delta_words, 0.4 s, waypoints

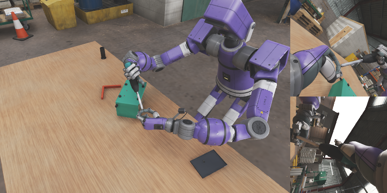R -91 480 671, -50 8 -86, 74 -48 -47, 0, tips 65 96 78, 21 32 78, 5 29 72, -11 24 54. L -19 628 637, -52 6 85, 85 0 52, 0, tips 18 -39 106, 19 -51 108, 7 -45 63, -10 -43 56. Base. Camera 845, 0 65 76, 100 0 0

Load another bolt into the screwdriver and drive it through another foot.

R right 5 up 4 near 11 tipaway 9 cw 7t499499501i501500492m501501494r500503497 L up 1t501495497i501504497m500500501r500500500
